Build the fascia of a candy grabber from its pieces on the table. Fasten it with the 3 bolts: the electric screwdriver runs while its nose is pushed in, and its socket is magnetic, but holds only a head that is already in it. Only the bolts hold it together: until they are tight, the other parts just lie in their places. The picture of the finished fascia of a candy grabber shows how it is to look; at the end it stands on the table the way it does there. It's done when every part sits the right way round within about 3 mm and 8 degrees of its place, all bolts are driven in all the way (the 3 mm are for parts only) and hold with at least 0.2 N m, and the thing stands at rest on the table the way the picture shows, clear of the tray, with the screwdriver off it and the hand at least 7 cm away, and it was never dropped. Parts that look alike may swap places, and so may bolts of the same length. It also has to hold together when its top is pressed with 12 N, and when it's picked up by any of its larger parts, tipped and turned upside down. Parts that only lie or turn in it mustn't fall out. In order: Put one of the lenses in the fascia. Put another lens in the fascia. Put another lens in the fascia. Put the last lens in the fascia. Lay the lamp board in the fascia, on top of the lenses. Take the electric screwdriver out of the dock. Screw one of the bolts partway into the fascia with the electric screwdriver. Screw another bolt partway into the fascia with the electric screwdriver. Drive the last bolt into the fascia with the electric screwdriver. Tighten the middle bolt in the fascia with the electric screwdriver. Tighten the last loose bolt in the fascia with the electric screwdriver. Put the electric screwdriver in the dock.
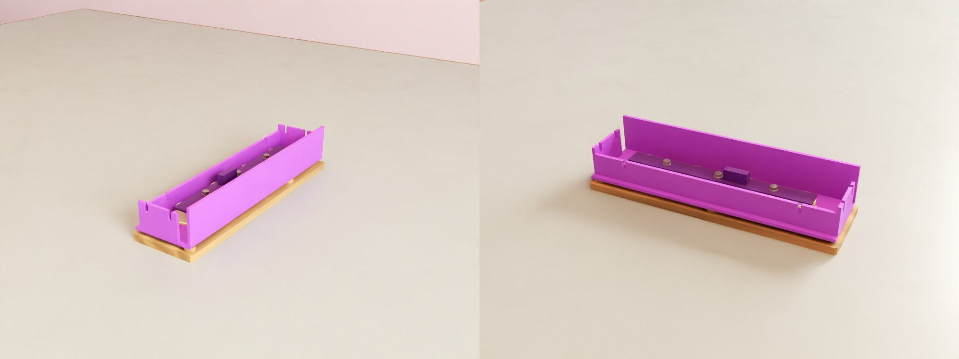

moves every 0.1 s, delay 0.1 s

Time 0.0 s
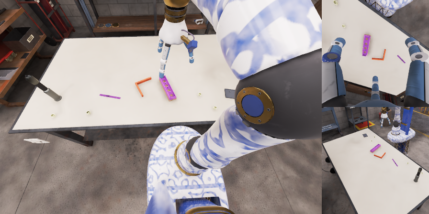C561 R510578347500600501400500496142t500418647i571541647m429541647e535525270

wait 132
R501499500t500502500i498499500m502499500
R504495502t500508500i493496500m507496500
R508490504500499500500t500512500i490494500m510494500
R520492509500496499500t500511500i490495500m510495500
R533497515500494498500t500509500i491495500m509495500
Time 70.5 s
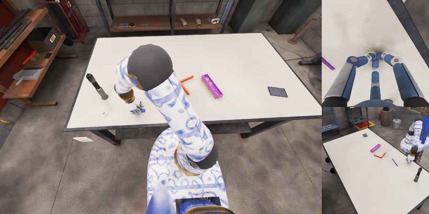C561 R462669338508600504407509465003t500491647i508505648m491505647e494544300

Rt500504498i494496496m505497497
Rt500505497i492495495m508495495
hold
Rm507496496
Rm506496497
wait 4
R501495500m505495496
R503487501
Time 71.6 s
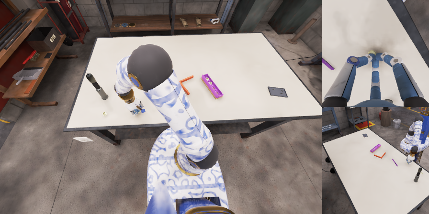C561 R462669338508600504407509465000t500492646i507505647m493505647e494544300

R506475502i494495496
R510467503
R522471508500500501500m506496497
R535479513499500502500
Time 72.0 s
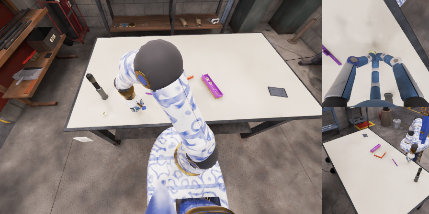C561 R464660339508600504407509465000t500492646i507504646m493504646e500539297

R543488516498500503500
R545495516498500503500
R546499516499500503500
R547501516499500503500
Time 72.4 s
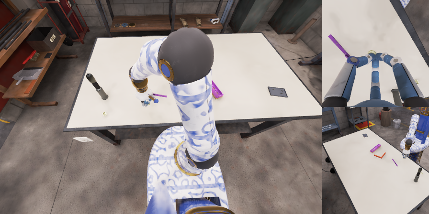C561 R481654345504600502406504465000t500492646i507504646m493504646e512534296

R548500517499500503500
R547500517499500502500m505496497
R547500516499500502500e516500507
R547501516498500503500i495495497
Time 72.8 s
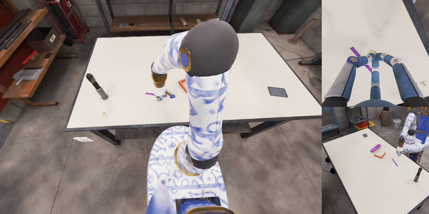C561 R503654352499600500406499465000t500492646i507504646m493504646e523533299

R547502516498500503500
R548502516499500503500
R548501516499500503500
R548500517499500503500
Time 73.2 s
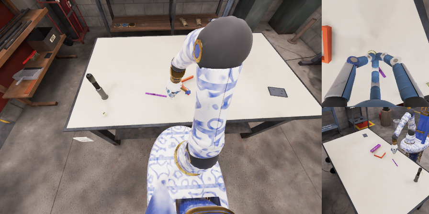C561 R523655359494600498407493465000t500492646i507504647m493504646e532534304

R548500518499500503500
R547500517499500503500
R548500516499500503500e518510515
R548500516499500503500t500506497
